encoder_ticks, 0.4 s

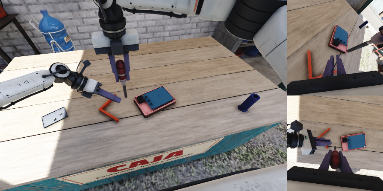R joints 107 7 -100 68 -72 89 60, 518 -6 249, 2 0 -100, 0 -100 0, 30. L joints 76 32 -93 71 -55 55 -19, 538 39 94, -4 -70 -72, -64 -53 56, 11. Torso joints 355. Base. Camera 146 -15 560, 64 -13 -76, -20 -98 0
3264,2123,914,2825,1225,3059,2735,30,2915,2416,988,2860,1422,2671,1832,11,355,0,0,2048

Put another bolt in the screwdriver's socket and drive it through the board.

3266,2117,911,2831,1231,3054,2745,1,3004,2479,891,2907,1452,2660,2129,11,351,0,0,2048
